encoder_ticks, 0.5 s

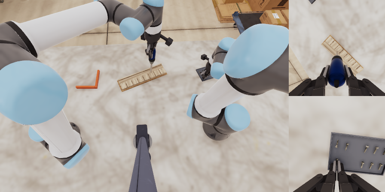R joints -25 -5 149 144 90 133, 382 -423 28, 0 0 -100, 38 -93 0, 2. L joints 40 16 90 107 89 -74, 430 -74 226, 0 -3 -100, -91 41 -1, 36. Camera -100 -3 841, 41 -2 -91, -6 -100 0
1762,1993,3746,3692,3072,3559,2,2506,2233,3067,3266,3060,1204,36

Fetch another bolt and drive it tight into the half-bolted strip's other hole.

1763,1995,3746,3694,3072,3559,1,2505,2232,3074,3272,3060,1204,26
